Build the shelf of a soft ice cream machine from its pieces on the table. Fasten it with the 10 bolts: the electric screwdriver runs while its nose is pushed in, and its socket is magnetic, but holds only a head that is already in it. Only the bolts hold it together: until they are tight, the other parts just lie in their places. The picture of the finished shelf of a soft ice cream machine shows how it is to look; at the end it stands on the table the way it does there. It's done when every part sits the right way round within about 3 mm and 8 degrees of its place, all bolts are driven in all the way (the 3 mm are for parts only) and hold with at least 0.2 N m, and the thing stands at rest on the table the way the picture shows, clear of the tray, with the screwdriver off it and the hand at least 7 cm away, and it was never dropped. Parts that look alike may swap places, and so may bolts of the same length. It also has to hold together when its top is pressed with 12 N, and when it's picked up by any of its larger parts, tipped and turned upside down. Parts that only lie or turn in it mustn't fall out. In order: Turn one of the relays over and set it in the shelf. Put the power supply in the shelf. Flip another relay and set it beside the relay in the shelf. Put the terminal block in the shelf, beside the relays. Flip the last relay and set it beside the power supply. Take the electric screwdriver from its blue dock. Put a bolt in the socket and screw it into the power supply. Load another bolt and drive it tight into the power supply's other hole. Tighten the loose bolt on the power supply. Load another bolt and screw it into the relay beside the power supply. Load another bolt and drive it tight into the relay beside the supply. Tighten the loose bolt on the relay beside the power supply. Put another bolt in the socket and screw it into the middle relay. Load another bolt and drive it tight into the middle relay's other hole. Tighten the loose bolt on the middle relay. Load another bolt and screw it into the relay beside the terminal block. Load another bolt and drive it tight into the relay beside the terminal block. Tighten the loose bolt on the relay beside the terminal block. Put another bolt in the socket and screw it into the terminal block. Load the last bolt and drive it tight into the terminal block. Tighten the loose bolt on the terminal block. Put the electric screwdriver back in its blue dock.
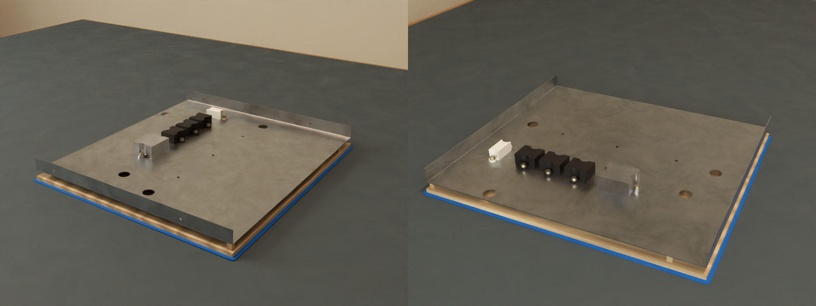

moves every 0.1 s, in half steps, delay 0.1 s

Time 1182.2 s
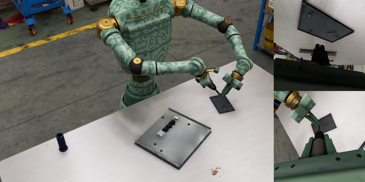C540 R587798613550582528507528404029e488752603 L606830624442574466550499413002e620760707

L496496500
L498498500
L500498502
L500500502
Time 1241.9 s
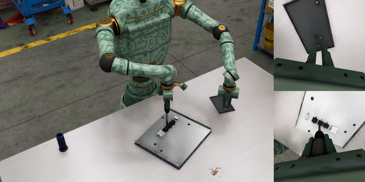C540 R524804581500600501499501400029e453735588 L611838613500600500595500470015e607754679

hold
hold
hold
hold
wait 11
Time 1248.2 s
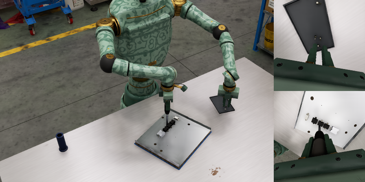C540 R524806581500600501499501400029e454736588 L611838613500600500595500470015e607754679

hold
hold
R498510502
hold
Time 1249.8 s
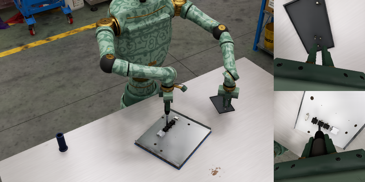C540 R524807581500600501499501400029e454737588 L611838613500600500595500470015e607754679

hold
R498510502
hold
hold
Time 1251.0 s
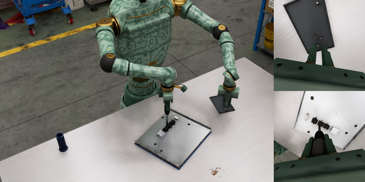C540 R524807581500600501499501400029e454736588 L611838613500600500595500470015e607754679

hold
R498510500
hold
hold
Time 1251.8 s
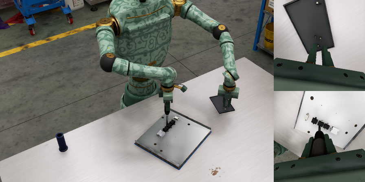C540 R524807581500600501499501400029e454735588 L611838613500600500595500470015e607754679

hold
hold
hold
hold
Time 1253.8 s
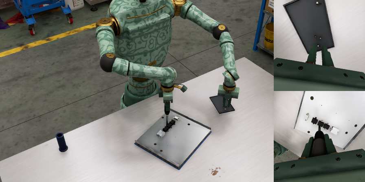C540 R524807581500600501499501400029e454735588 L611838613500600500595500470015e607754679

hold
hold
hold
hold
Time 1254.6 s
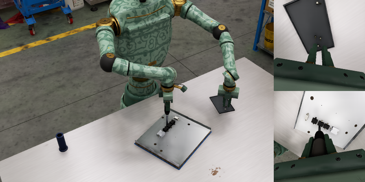C540 R524807581500600501499501400029e454735588 L611838613500600500595500470015e607754679

hold
hold
hold
hold
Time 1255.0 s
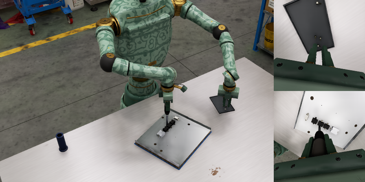C540 R524807581500600501499501400029e454735588 L611838613500600500595500470015e607754679

hold
hold
hold
hold
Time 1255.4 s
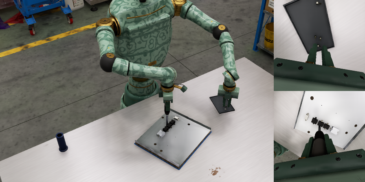C540 R524807581500600501499501400029e454735588 L611838613500600500595500470015e607754679

hold
hold
hold
hold
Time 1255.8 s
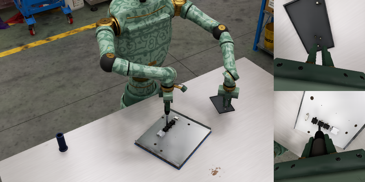C540 R524807581500600501499501400029e454735588 L611838613500600500595500470015e607754679

hold
hold
hold
hold
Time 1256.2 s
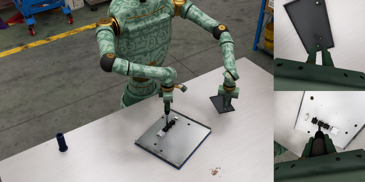C540 R524807581500600501499501400029e454735588 L611838613500600500595500470015e607754679

hold
hold
hold
hold
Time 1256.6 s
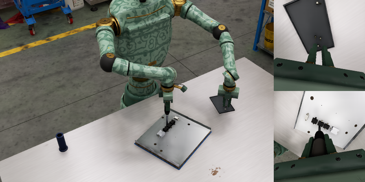C540 R524807581500600501499501400029e454735588 L611838613500600500595500470015e607754679

hold
hold
hold
hold
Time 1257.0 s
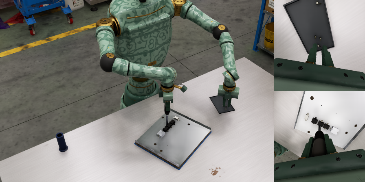C540 R524807581500600501499501400029e454735588 L611838613500600500595500470015e607754679

hold
hold
hold
hold
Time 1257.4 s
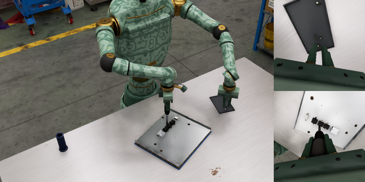C540 R524807581500600501499501400029e454735588 L611838613500600500595500470015e607754679

hold
hold
hold
hold
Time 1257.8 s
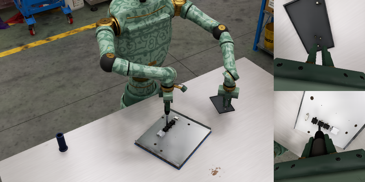C540 R524807581500600501499501400029e454735588 L611838613500600500595500470015e607754679

hold
hold
hold
hold
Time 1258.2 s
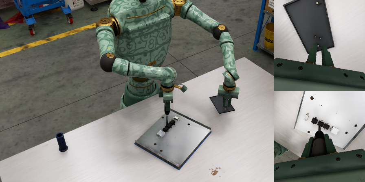C540 R524807581500600501499501400029e454735588 L611838613500600500595500470015e607754679

hold
hold
hold
hold
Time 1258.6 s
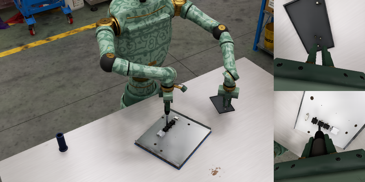C540 R524807581500600501499501400029e454735588 L611838613500600500595500470015e607754679

hold
hold
hold
hold
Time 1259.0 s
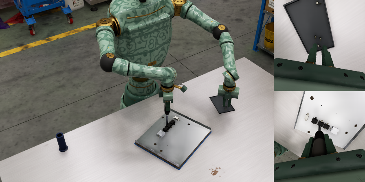C540 R524807581500600501499501400029e454735588 L611838613500600500595500470015e607754679

hold
hold
hold
hold
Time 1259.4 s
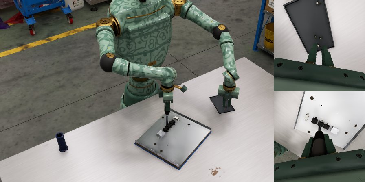C540 R524807581500600501499501400029e454735588 L611838613500600500595500470015e607754679

hold
hold
hold
hold
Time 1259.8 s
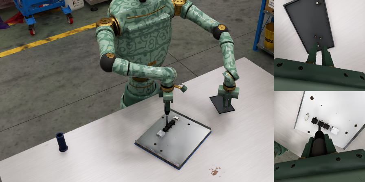C540 R524807581500600501499501400029e454735588 L611838613500600500595500470015e607754679

hold
hold
hold
hold
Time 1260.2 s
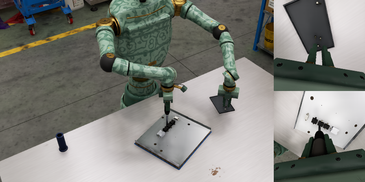C540 R524807581500600501499501400029e454735588 L611838613500600500595500470015e607754679

hold
hold
hold
hold
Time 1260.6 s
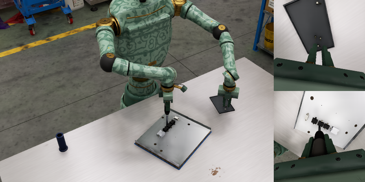C540 R524807581500600501499501400029e454735588 L611838613500600500595500470015e607754679

hold
hold
hold
hold
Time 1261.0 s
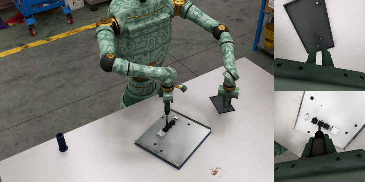C540 R524807581500600501499501400029e454735588 L611838613500600500595500470015e607754679

hold
hold
hold
hold
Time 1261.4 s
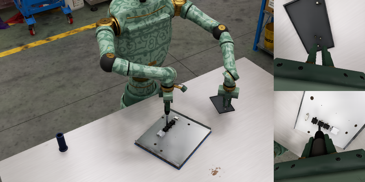C540 R524807581500600501499501400029e454735588 L611838613500600500595500470015e607754679

hold
hold
hold
hold
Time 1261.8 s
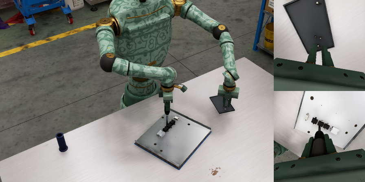C540 R524807581500600501499501400029e454735588 L611838613500600500595500470015e607754679

hold
hold
hold
hold
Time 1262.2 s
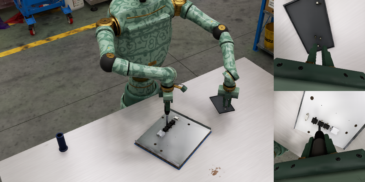C540 R524807581500600501499501400029e454735588 L611838613500600500595500470015e607754679

hold
hold
hold
hold
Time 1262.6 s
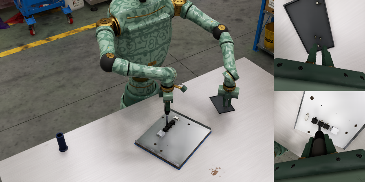C540 R524807581500600501499501400029e454735588 L611838613500600500595500470015e607754679

hold
hold
hold
hold
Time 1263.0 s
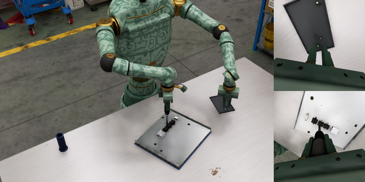C540 R524807581500600501499501400029e454735588 L611838613500600500595500470015e607754679

hold
hold
hold
hold
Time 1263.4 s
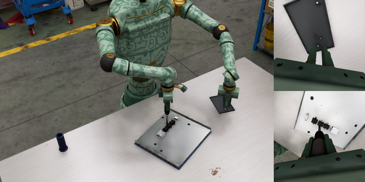C540 R524807581500600501499501400029e454735588 L611838613500600500595500470015e607754679

hold
hold
hold
hold
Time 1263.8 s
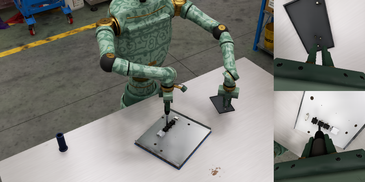C540 R524807581500600501499501400029e454735588 L611838613500600500595500470015e607754679

hold
hold
hold
hold
